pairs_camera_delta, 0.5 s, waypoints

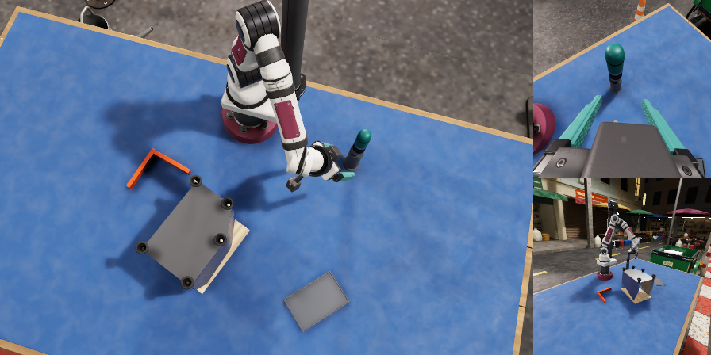R 185 -39 1187, 47 -2 88, 52 81 -27, 74. Camera 1307, -1 -30 -95

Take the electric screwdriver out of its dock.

position x=+11 y=-29 z=+12 rotation rx=+3.7 ry=+5.1 rz=-4.0
